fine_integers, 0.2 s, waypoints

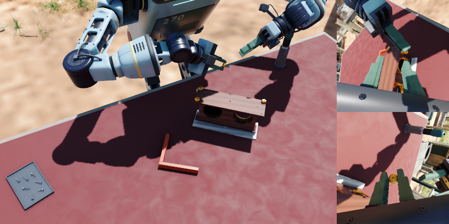R 426 -23 955, 4 81 -59, -35 56 75, 17. L 452 45 1008, -4 -90 -44, -52 40 -76, 34. Base. Camera 1165 -598 1727, -60 30 -74, 44 90 0
42558,-2291,95514,-4425,26029,13111,1665,45167,4510,100817,6169,-23437,14417,3384,0,0,0

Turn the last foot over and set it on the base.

43334,-1357,97599,-6228,24743,12634,41,45122,3973,100616,6200,-23433,14429,3384,1,2,0
